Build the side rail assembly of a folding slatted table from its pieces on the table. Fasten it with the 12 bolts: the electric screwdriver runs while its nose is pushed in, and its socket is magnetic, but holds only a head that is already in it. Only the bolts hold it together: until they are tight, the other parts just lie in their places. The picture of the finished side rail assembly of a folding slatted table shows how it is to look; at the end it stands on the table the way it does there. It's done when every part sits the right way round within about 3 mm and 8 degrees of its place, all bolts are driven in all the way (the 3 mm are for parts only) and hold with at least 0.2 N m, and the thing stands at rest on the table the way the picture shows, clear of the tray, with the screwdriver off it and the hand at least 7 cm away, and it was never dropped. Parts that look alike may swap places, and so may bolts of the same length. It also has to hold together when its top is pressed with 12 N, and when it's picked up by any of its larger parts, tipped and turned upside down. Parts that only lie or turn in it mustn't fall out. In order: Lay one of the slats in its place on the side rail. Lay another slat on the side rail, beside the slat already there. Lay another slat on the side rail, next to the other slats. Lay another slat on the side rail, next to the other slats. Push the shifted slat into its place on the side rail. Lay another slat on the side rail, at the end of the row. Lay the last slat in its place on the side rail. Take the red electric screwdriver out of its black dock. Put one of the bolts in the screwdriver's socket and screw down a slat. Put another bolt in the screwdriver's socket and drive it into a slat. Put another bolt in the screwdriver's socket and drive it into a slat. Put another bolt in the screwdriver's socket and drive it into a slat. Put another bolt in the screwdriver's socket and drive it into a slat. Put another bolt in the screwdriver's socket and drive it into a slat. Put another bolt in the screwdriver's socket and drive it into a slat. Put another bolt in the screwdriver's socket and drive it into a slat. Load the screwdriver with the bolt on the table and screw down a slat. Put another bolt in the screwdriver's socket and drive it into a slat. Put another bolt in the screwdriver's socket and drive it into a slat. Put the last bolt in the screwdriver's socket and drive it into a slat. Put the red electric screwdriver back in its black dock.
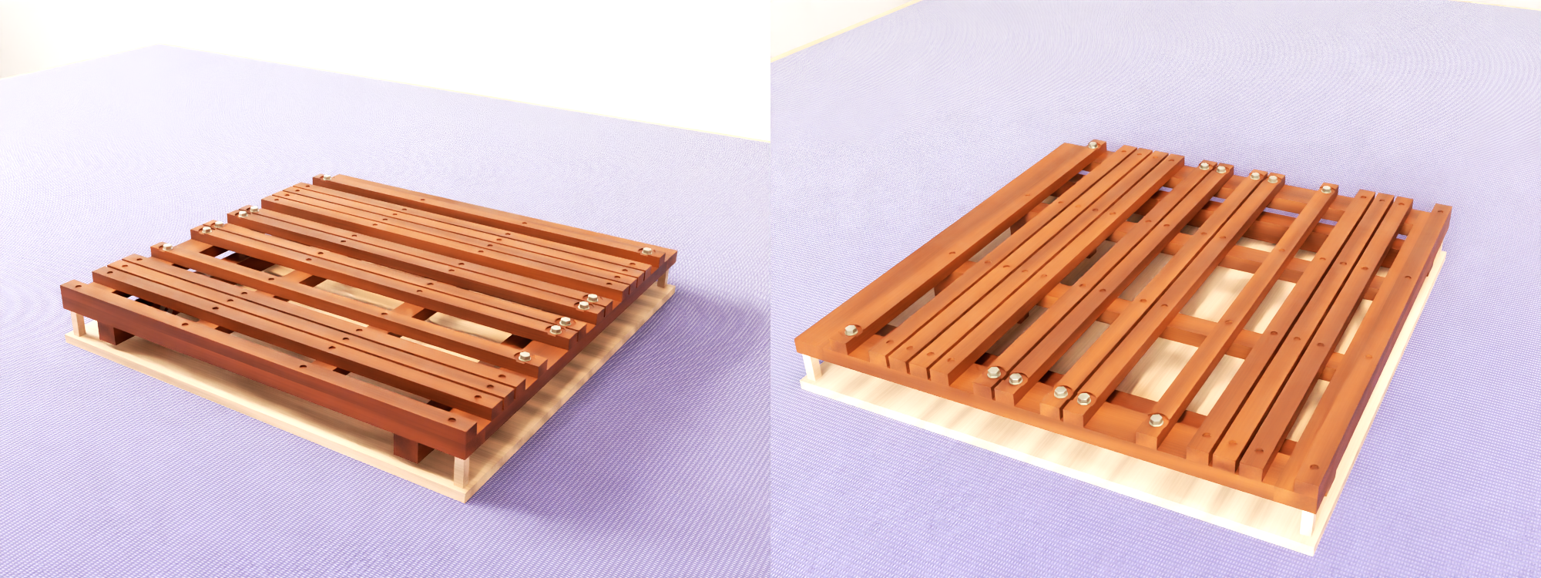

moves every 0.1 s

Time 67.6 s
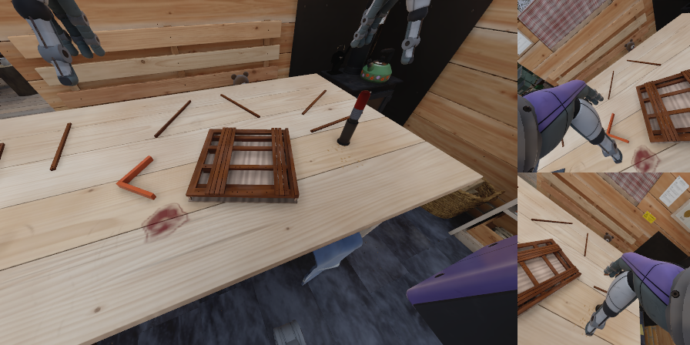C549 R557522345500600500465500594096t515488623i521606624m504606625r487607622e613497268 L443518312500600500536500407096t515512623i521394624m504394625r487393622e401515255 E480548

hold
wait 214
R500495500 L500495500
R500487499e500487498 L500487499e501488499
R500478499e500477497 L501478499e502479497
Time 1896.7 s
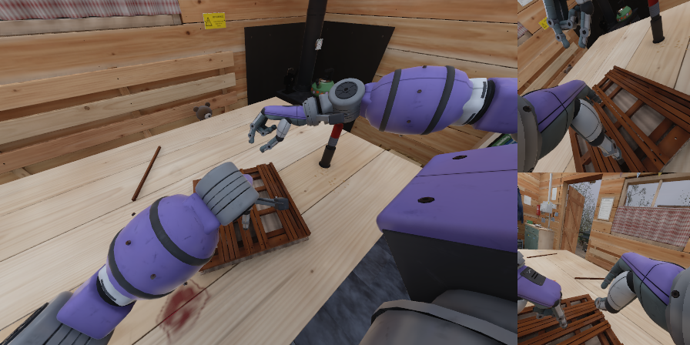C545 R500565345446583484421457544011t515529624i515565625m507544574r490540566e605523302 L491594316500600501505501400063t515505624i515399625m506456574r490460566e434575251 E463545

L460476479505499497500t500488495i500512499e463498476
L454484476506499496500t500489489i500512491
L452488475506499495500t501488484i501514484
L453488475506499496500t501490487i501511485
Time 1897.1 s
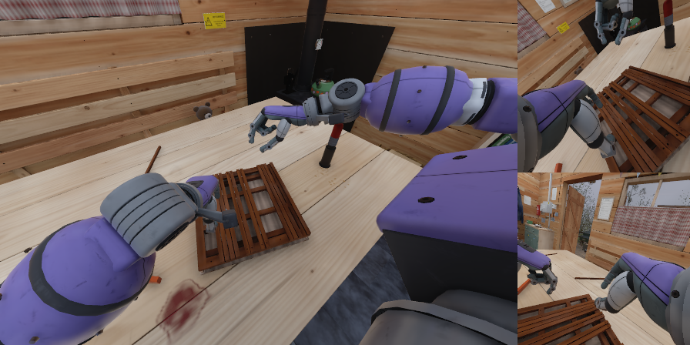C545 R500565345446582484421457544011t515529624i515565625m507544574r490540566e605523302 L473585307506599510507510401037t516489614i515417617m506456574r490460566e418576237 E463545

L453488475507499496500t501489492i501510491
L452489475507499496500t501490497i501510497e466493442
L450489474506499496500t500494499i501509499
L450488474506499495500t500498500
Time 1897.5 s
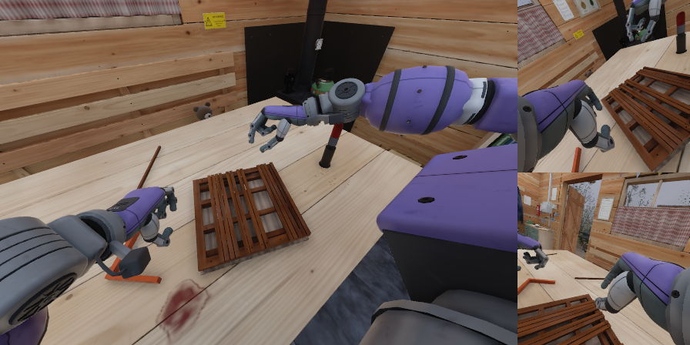C545 R500565345446582484421457544011t515529624i515565625m507544574r490540566e605523302 L452580297512597520509519402018t517477607i517430608m506456574r490460566e404573213 E463545

L452488475506499495500
L453489475506499495500i500501500
L453489474506499495500t501498500
L451489473507499495500t501497500e493455431
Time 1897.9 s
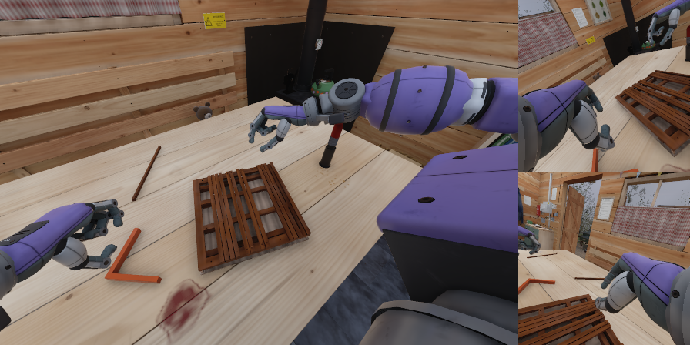C545 R500565345446582484421457544011t515529624i515565625m507544574r490540566e605523302 L433575286518594529511527404017t517476607i517432608m506456574r490460566e397563184 E463545

L450488472507499495500t500499499i500503499m500500499
L452489474506499495500t500496498i501506498m500500497r500500498
L457489477506499496500t500493497i501508497r500500497
L461490479506499496500t500499501i499498501m500500501r500500501
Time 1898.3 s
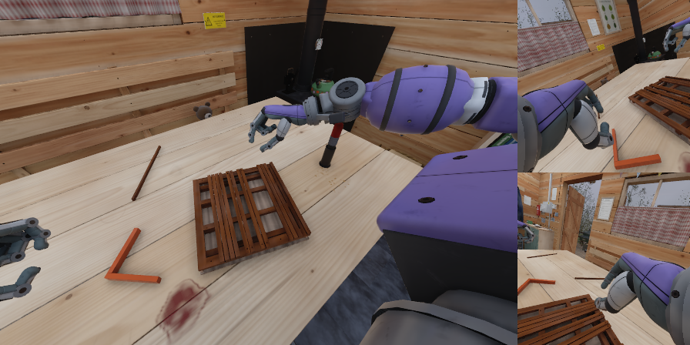C545 R500564345446582484421457544011t515529624i515565625m507544574r490540566e605523302 L413570275524590537514535407010t517472605i518437606m506456572r490460564e397539161 E463545

L465491481505500496500i499495502r500500502
L466492482504499497500
L467493483504499497500t500502500
L470493484504499497500t500499499i500502499
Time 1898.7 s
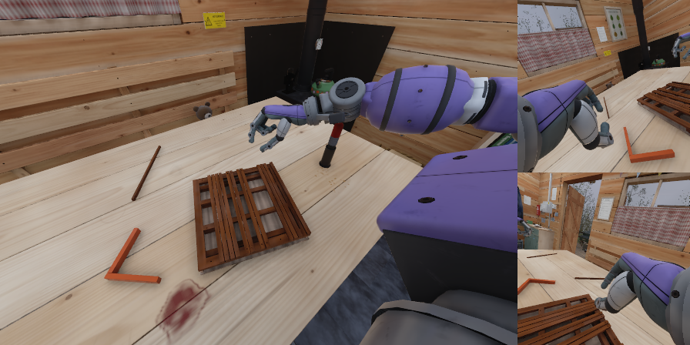C545 R500565345446582484421457544011t515529624i515565625m507544574r490540566e605523302 L399567268528586543517540410013t517473607i517433608m506456574r490460566e400521154 E463545

L476493487504500497500t501496498i501505498m500500498r500500498
L482495490503500498500t501493498i501507497m500500497r500500497
L492498495t501493498i501506498m500500497
Lt500502502i500497502m500500502r500500502
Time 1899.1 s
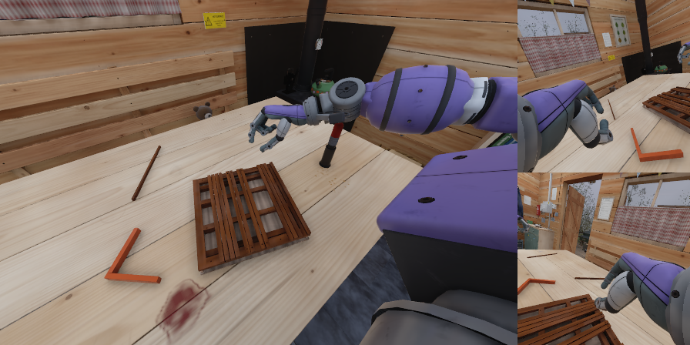C545 R500565345446583484421457544011t515529624i515565625m507544574r490540566e605523302 L391564264530583547518543412004t518467604i518439605m506457571r490460564e402520152 E463545

Lt499505502m500500502
Li499496502m500500502
Lm500500501
hold
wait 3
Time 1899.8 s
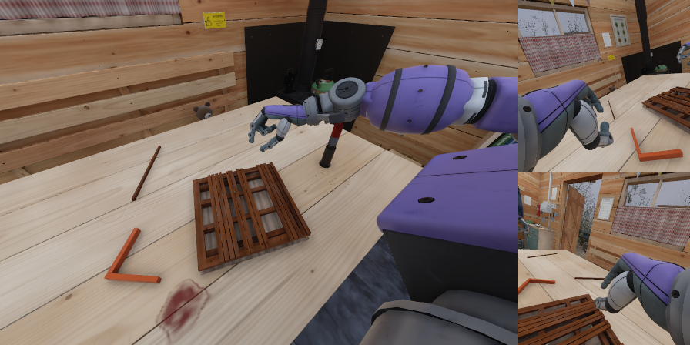C545 R500565345446583484421457544011t515529624i515565625m507544574r490540566e605523302 L392564264530583547518543412011t517472606i517435608m506457574r490460566e402520152 E463545

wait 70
E511498
E534495
E567490
E600485
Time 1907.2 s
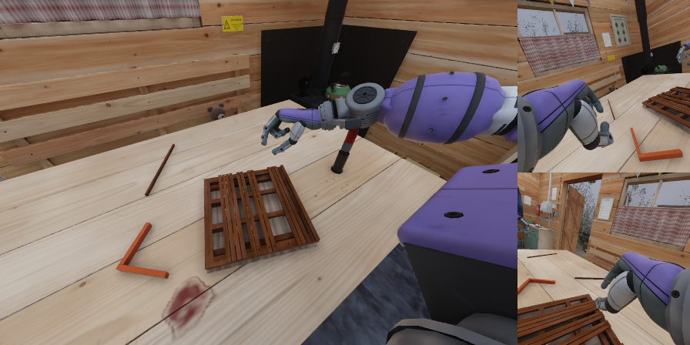C544 R509565345445583488425457549011t515529624i515565625m507544574r490540566e610523294 L394564271533583544511543411011t517472606i517435608m506457574r490460566e397520159 E470544

E627480
E647477
E655476
E652476
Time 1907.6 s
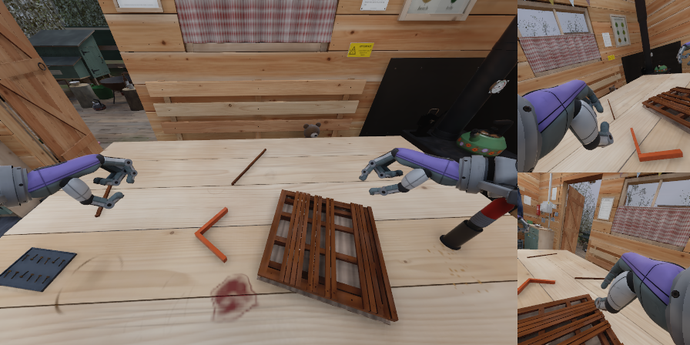C540 R562569322446583517459457580011t515529624i515565625m507544574r490540566e625527228 L427568315551583522465543417011t517472606i517435608m506457574r490460566e373524216 E503539

E640478
E617482
E585487
E550492
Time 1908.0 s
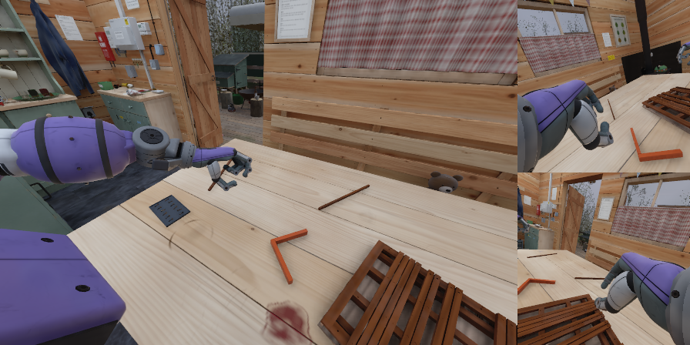C535 R605570271465583544511457589011t515529624i515565625m507544574r490540566e604528158 L489570341555583490425543450011t517472606i517435608m506457574r490460566e389525289 E533534

hold
hold
hold
hold
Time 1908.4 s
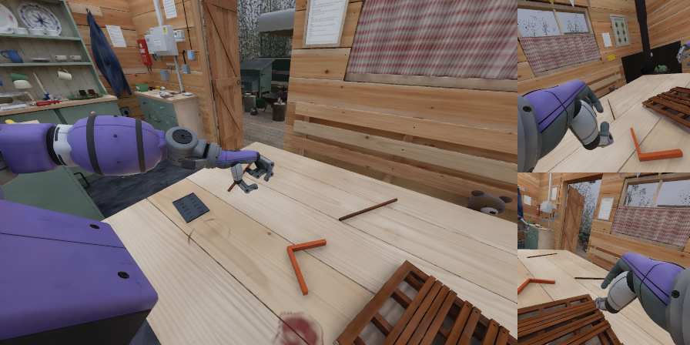C534 R611573256470583548521457588011t515529624i515565625m507544574r490540566e598531144 L503573339553583484420543459011t517472606i517435608m506457574r490460566e398528299 E538534

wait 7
B501498495
B503494485
B505489472
B507485460
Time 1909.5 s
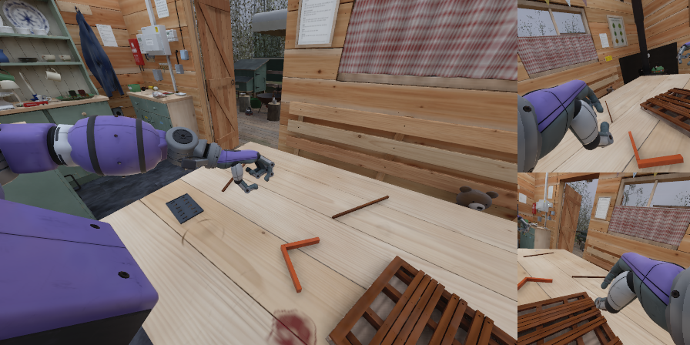C534 R610569254471583548522457587011t515529624i515565625m507544574r490540566e594527142 L503569339553583483419543460011t517472606i517435608m506457574r490460566e398524300 E538534

B510480448
B511477439
L501500500 B512473430
B513470425
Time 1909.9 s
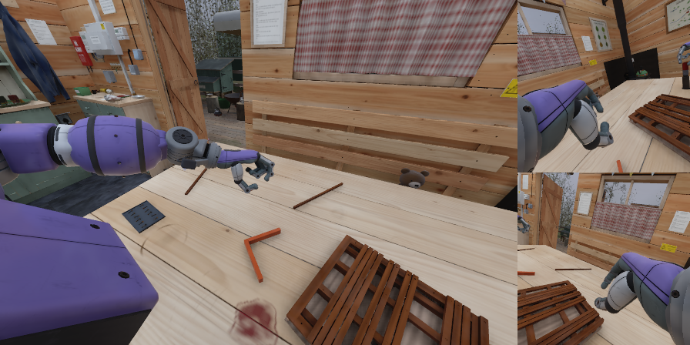C534 R614571252472583549523457587011t515529624i515565625m507544574r490540566e598529140 L509571338553583482419543461011t517472606i517435608m506457574r490460566e403526300 E538534

B513469423
B513469421
B513470422
B513472425
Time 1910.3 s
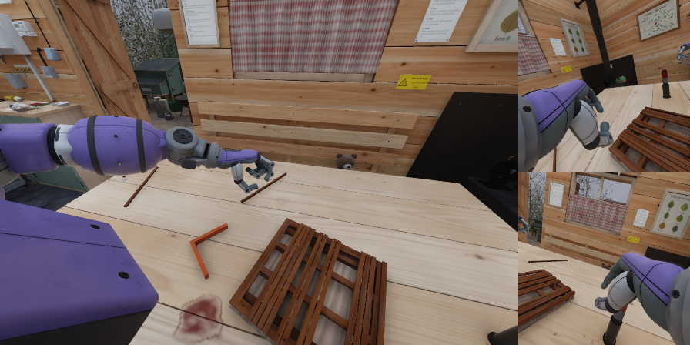C533 R612569253472583549524457587011t515529624i515565625m507544574r490540566e594528142 L507569340552583481418543462011t517472606i517435608m506457574r490460566e401525304 E538534

B512474433
B510477439
B509480449
B507485461
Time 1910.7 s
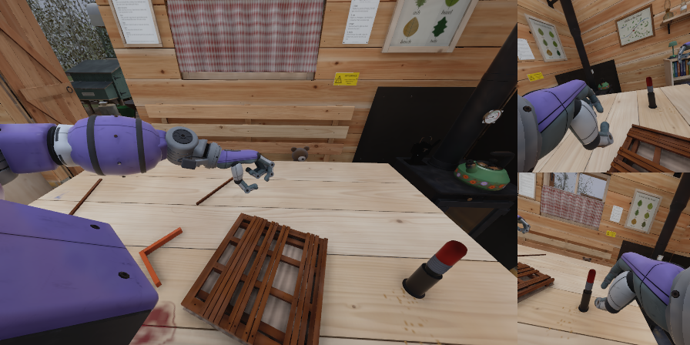C534 R612575253471582549523457587011t515529624i515565625m507544574r490540566e595533141 L506575338552583482418543461011t517472606i517435608m506457574r490460566e400530301 E538534

B505489472
B503495485
hold
hold
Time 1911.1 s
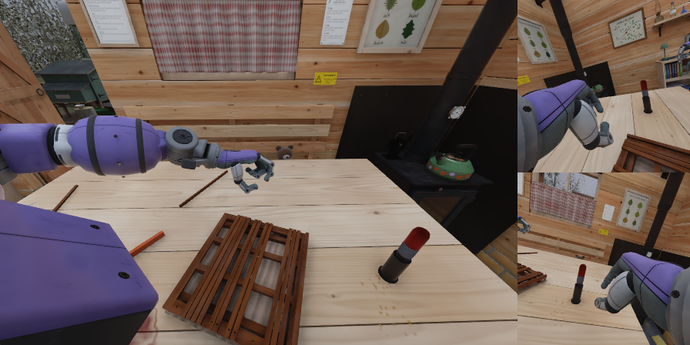C533 R609571257470582548521457588011t515529624i515565625m507544574r490540566e595529145 L501570340553583484420543459011t517472606i517435608m506457574r490460566e396526300 E538534

hold
hold
hold
hold
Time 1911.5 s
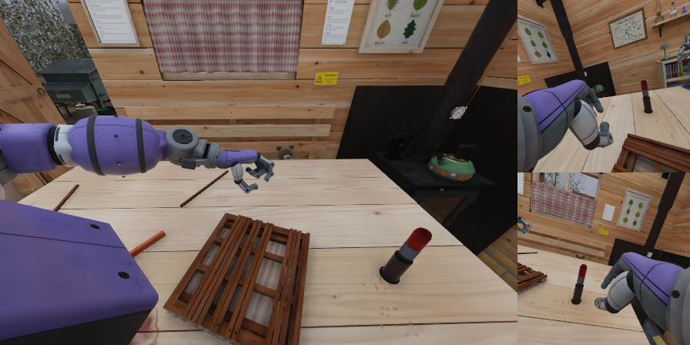C534 R609571257470583548521457588011t515529624i515565625m507544574r490540566e595529144 L501570340553583483420543459011t517472606i517435608m506457574r490460566e396526299 E538534

hold
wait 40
L500501502
L499502505500500501500
L498503509499500503500
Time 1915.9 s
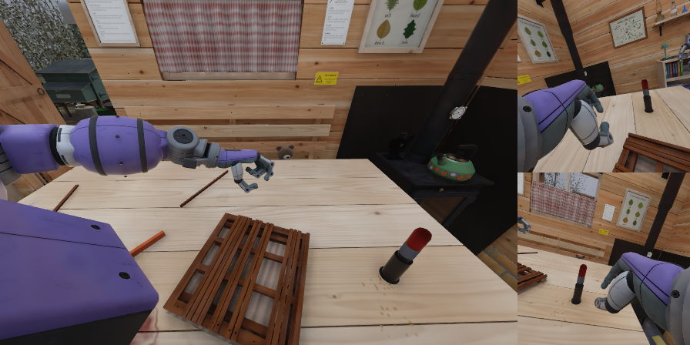C534 R609571257470583548521457588011t515529624i515565625m507544574r490540566e595529144 L501571341553583483419543459011t517472606i517435608m506457574r490460566e396527300 E538534

L497504512499500504500
L497506516499499505500
L495508520499497506500
L493511525498495508500
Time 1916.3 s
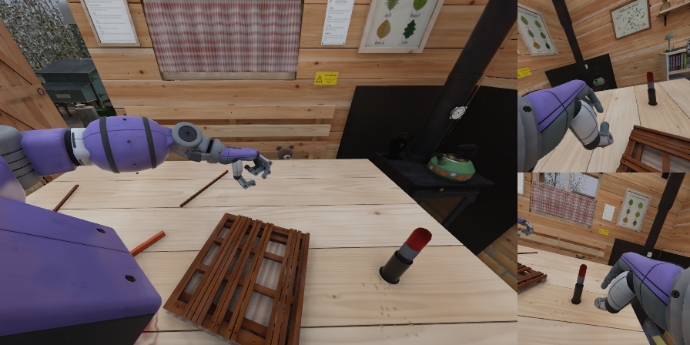C534 R609571257470583548521457588011t515529624i515565625m507544574r490540566e595529144 L499574348546587483417535456011t517472606i517435608m506457574r490460566e398531302 E538534

L490513530497493510500
L487515534496490511500
L484516540496486513500e512517510
L480518544496481514500
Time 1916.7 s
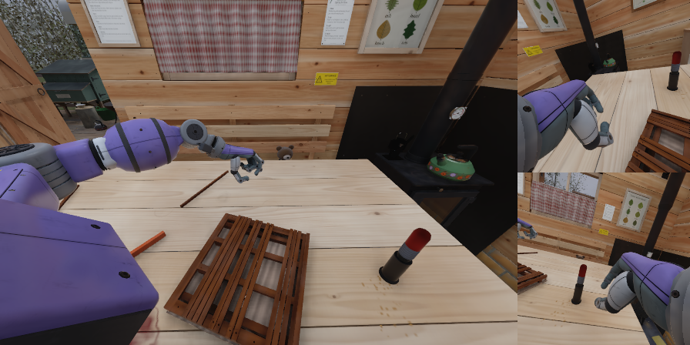C534 R609571257470583548521457588011t515529624i515565625m507544574r490540566e595529144 L493581364533593484422518440011t517472606i517435608m506457574r490460566e403540307 E538534

L477519547495477514500
L472521548494473514500e516522511
L468519549495469514500
L464519547495465513500e519519510
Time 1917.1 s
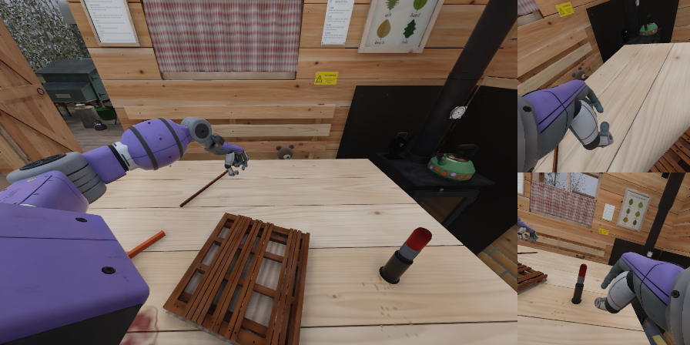C534 R609571256470583548521457588011t515529624i515565625m507544574r490540566e595529144 L479589384521597486451498413011t517472606i517435608m506457574r490460566e409547311 E538534

L460518546496461512500
L458520540496460512500e521518509
L457518535497459511500
L458515528499459510500e522516508
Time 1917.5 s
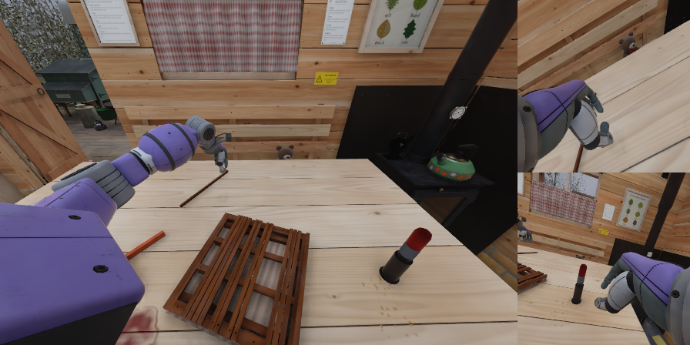C534 R609571257470583548521457588011t515529624i515565625m507544574r490540566e595529144 L461597400513599489508488401011t517472606i517435608m506457574r490460566e418554315 E538534

L459513522501459509500
L461513516501461509500e522514506
L464511511502464509500
L469509505503467508500e519510504
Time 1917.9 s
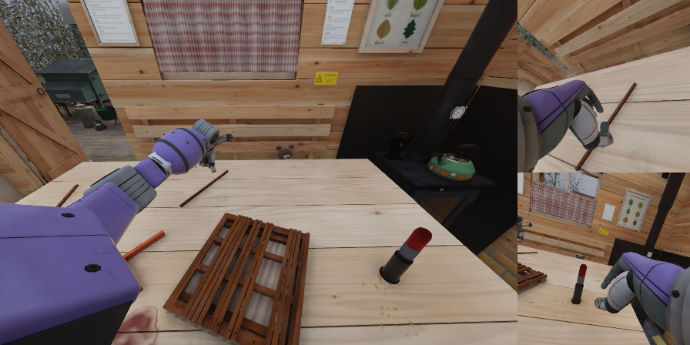C534 R609570257470583548521457588011t515529624i515565625m507544574r490540566e595529144 L445602406506600496560494420011t517472606i517435608m506457574r490460566e427559318 E538534

L473506502504472508500
L478506499504476508500
L483504498504480507500e513506502
L487502498503485505500
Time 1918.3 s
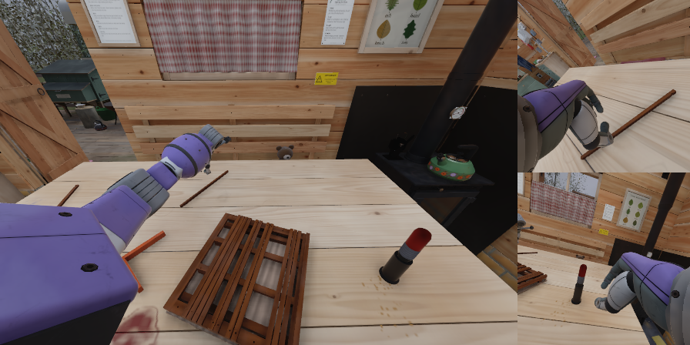C534 R609571257470583548521457588011t515529624i515565625m507544574r490540566e595529144 L436604406497600502583504445011t517472606i517435608m506457574r490460566e433562319 E538534

L491502498502490504500
L495500499
L499500500500498501500
L500500500
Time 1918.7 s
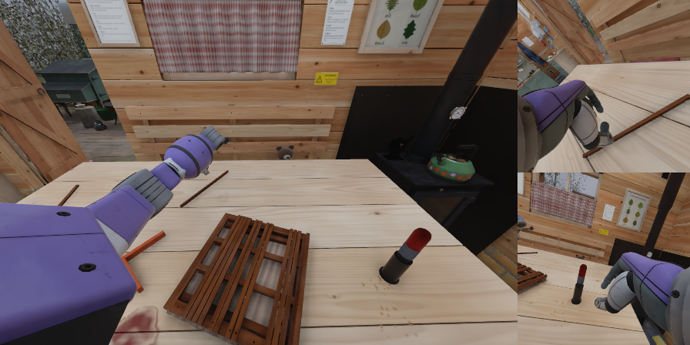C534 R609571257470583548521457588011t515529624i515565625m507544574r490540566e595529144 L434604406494600503587507451011t517472606i517435608m506457574r490460566e435563320 E538534

hold
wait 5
L500501500
L500508500
L500516500i500499500
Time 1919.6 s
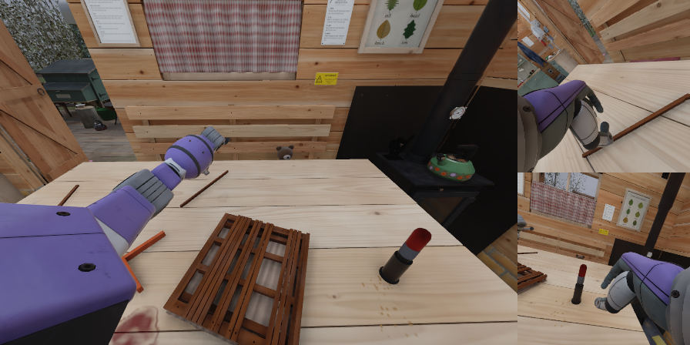C534 R609571257470583548521457588011t515529624i515565625m507544574r490540566e595529144 L434606406494600503587507451011t517472606i517435608m506457574r490460566e435563320 E538534

L500522500
L500525500
L501526500
L502526499
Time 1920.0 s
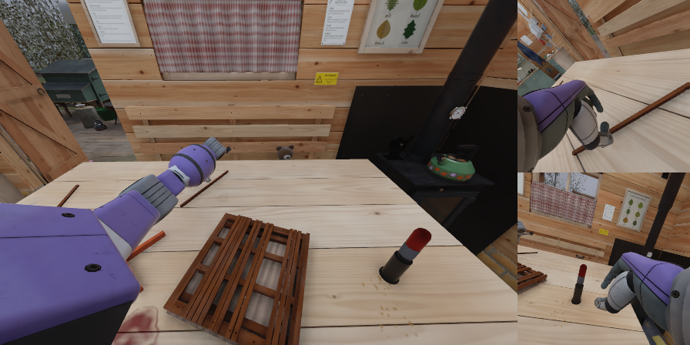C534 R609571257470583548521457588011t515529624i515565625m507544574r490540566e595529144 L434616406494600503587507451012t517472606i517434608m506457574r490460566e438566319 E538534

L501522500
L500519500
L500510500
L500503500
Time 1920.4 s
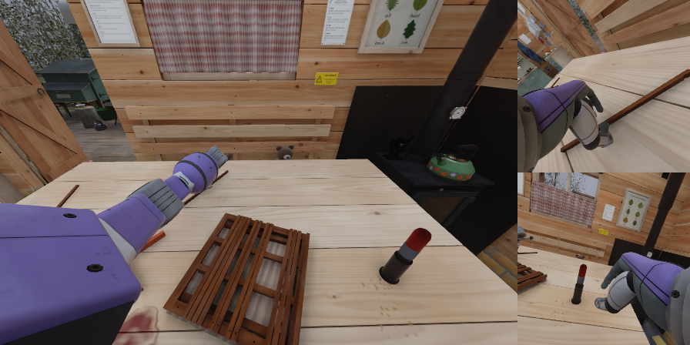C534 R609571257470583548521457588011t515529624i515565625m507544574r490540566e595529144 L434623406494600503587507451012t517472606i517434608m506457574r490460566e440568319 E538534

L500500500
hold
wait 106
L500501501
L500503501500501500500
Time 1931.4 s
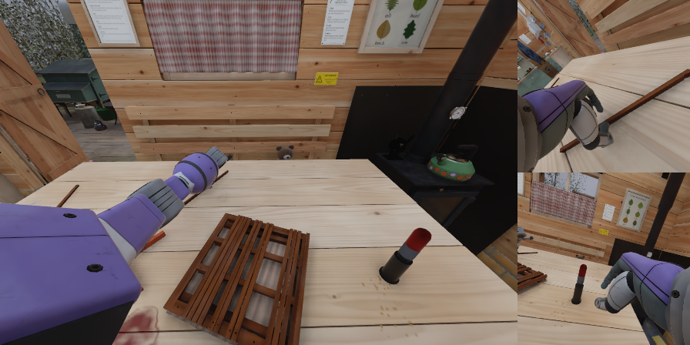C534 R609571257470583548521457588011t515529624i515565625m507544574r490540566e595529144 L434624406494600503587507451012t517472606i517434608m506457574r490460566e440568319 E538534

L500505501
L500506501
L500506502
L500506501
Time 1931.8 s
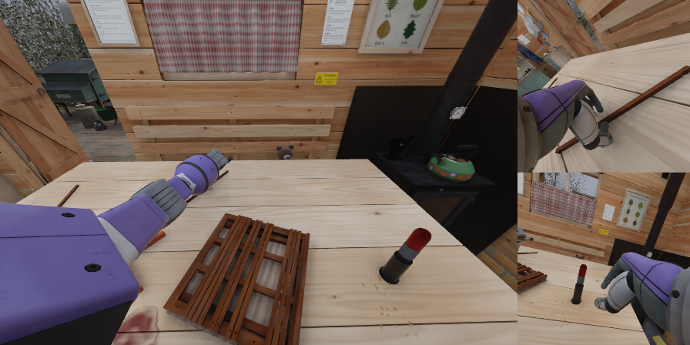C534 R609571257470583548521457588011t515529624i515565625m507544574r490540566e595529144 L434626406494600503586507450012t517472606i517434608m506457574r490460566e442568319 E538534

L499506500
L499506500
L500506501
L500506501
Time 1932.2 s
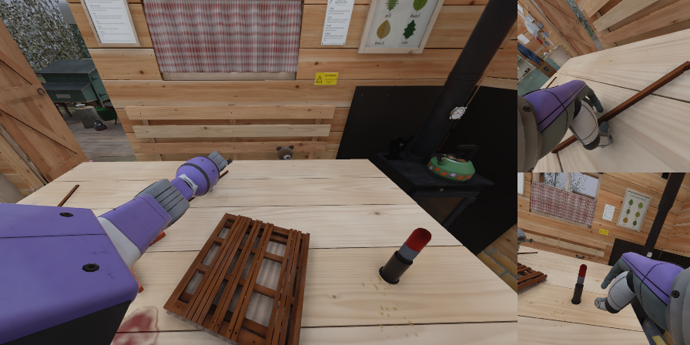C534 R609571257470583548521457588011t515529624i515565625m507544574r490540566e595529144 L434629406494600503586507450012t517472606i517434608m506457574r490460566e444569319 E538534

L500506500
L500506500
L500500500t500501500
hold
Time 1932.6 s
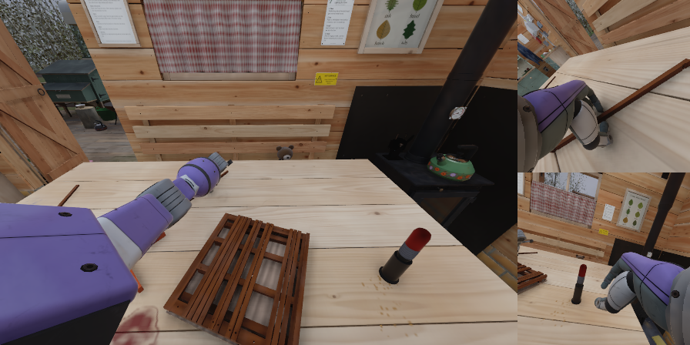C534 R609571257470583548521457588011t515529624i515565625m507544574r490540566e595529145 L434630407494600503586507450012t517472606i517434608m506457574r490460566e445569320 E538534

Lt501501501
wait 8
Lt500498500i500502500
L500501500t500498499i500502499r500500499
Lt501495498i501505498m500500497r500500497
Lt501493497i501507497
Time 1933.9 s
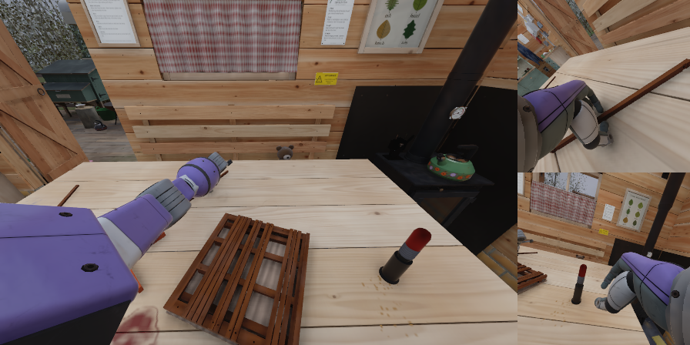C534 R609571257470583548521457588011t515529624i515565625m507544574r490540566e595529144 L434630406494600503586507450009t517470606i518436607m506457573r490459565e444569319 E538534

L499502500t501495498i501505498m500500497r500500497
Lt500495499i500504499m500500497r500500497
L500501500t500498500i500502500m500500497
L500502500t500497500i500503500m500500497r500500497
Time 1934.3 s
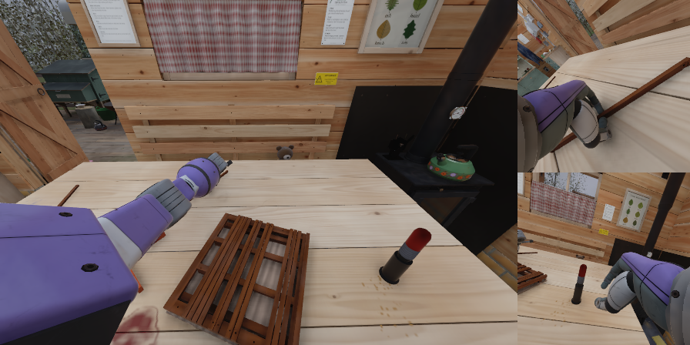C534 R609571257470583548521457588011t515529624i515565625m507544574r490540566e595529144 L434630406494600503586507450000t518464604i519442605m506457569r490459561e444569319 E538534

L500503500t500496499i500504499m500500497r500499497
Lm500500497
Lt501495499i501504499m500500497r500499497
Li501505499
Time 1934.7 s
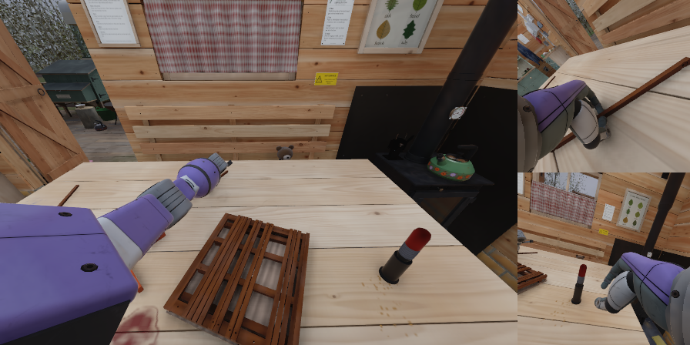C534 R609571257470583548521457588011t515529624i515565625m507544574r490540566e595529145 L434631407494600503586507450000t518462604i519443606m507457565r490458558e445569320 E538534

Lm500499498r500499498
Lt501495499i501505498
Lt501494499i501505498m500499499r500499499
Lm500499499
hold
Lt500494498i500506497
hold
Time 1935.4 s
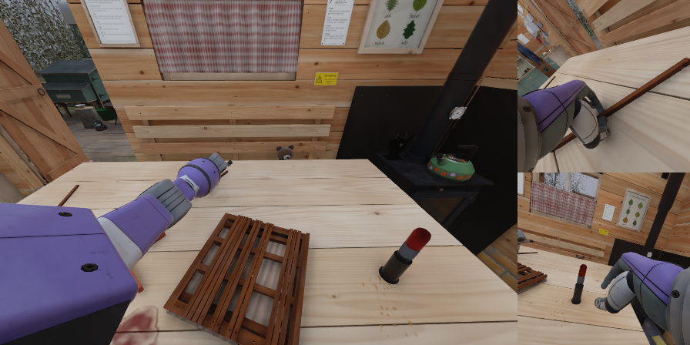C534 R609571257470583548521457588011t515529624i515565625m507544574r490540566e595529145 L434630407494600503586507450000t518462605i519443607m507455563r490457556e445569320 E538534

hold
Lt501494498
hold
Rt500496501i500506502m499499503
Rt500485503i501516503m499502519
Rt500471502i503529502m498521541
Rt500466498i507532498m498547546
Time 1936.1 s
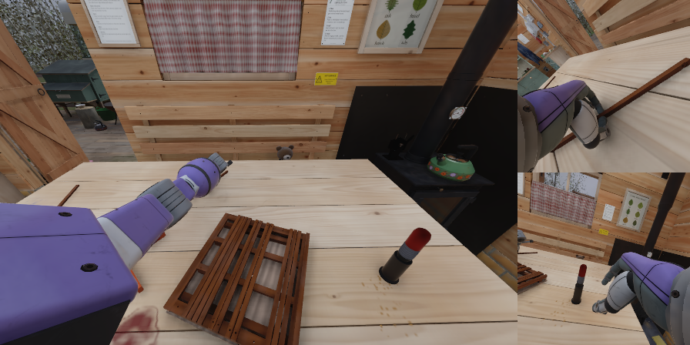C534 R609571257470583548521457588035t515514627i516581628m505546595r490540566e595529145 L434630407494600503586507450000t518462605i519443607m507455563r490457556e445569320 E538534

Rt501474496i508524496m501559530
Rm502537511
Rt500494498m502521500 Li501506497
Rm501508499
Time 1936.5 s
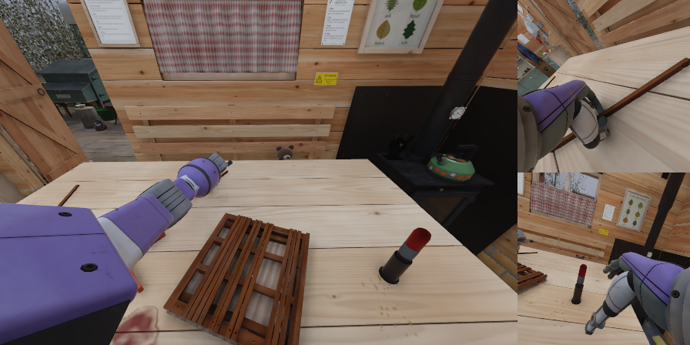C534 R609571257470583548521457588096t515489623i524605624m506601626r490540566e595529145 L434630407494600503586507450000t518462605i519443607m507455563r490457556e445569320 E538534

Ri500501500
hold
hold
hold
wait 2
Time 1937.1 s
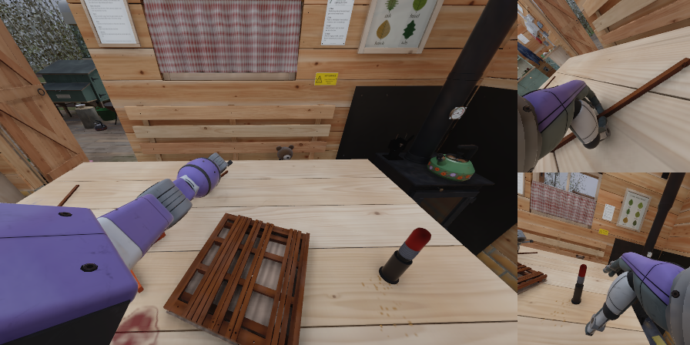C534 R609571257470583548521457588096t515488623i524606624m506606625r490540566e595529145 L434630407494600503586507450000t518462605i519443607m507455563r490457556e445569320 E538534

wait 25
E490498
E465492
E431484
E401477
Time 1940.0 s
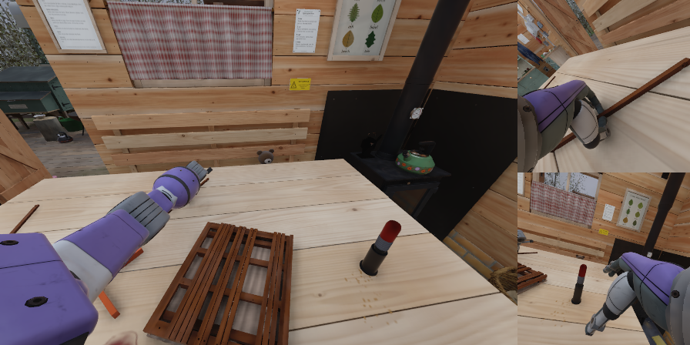C532 R606572269465583544511457589096t515488623i524606624m506606625r490540566e605530156 L416631399493600503591507460000t518462605i519443607m507455563r490457556e436570314 E529531

E387474
E392475
E416480
hold
